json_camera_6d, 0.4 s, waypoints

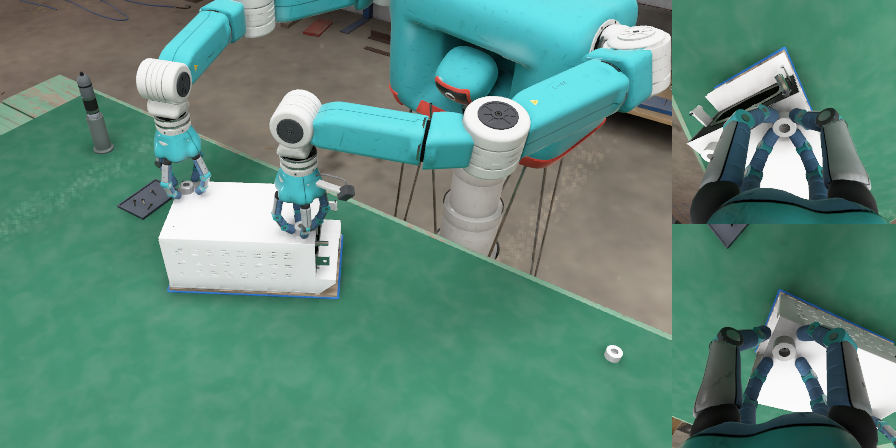R -281 -74 1150, 0 75 66, 91 27 -32, 42, tips 0 -28 124, 27 0 123, 0 28 123, -27 0 123. L -59 3 1063, 0 75 66, 26 64 -73, 20, tips 0 17 123, 17 0 123, 0 -16 123, -17 0 123. Base. Camera 848, 0 -75 -66
{"right": {"position": [-0.281, -0.074, 1.150], "rotation": [0.417, -0.598, 0.685, 0.909, 0.271, -0.317], "gripper": 0.042, "thumb": [0.000, -0.028, 0.124], "index": [0.027, 0.000, 0.123], "middle": [0.000, 0.028, 0.123], "ring": [-0.027, 0.000, 0.123]}, "left": {"position": [-0.059, 0.003, 1.063], "rotation": [0.964, -0.173, 0.200, 0.265, 0.636, -0.725], "gripper": 0.020, "thumb": [0.000, 0.017, 0.123], "index": [0.017, 0.000, 0.123], "middle": [0.000, -0.016, 0.123], "ring": [-0.017, 0.000, 0.123]}, "base": [0.000, 0.000, 0.000]}

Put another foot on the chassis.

{"right": {"position": [-0.281, -0.074, 1.150], "rotation": [0.417, -0.597, 0.685, 0.909, 0.271, -0.317], "gripper": 0.042, "thumb": [0.000, -0.028, 0.124], "index": [0.027, 0.000, 0.123], "middle": [0.000, 0.028, 0.123], "ring": [-0.027, 0.000, 0.123]}, "left": {"position": [-0.059, 0.003, 1.064], "rotation": [0.964, -0.174, 0.200, 0.265, 0.635, -0.725], "gripper": 0.027, "thumb": [0.000, 0.022, 0.123], "index": [0.021, 0.000, 0.123], "middle": [0.000, -0.020, 0.123], "ring": [-0.021, 0.000, 0.123]}, "base": [0.000, 0.000, 0.000]}
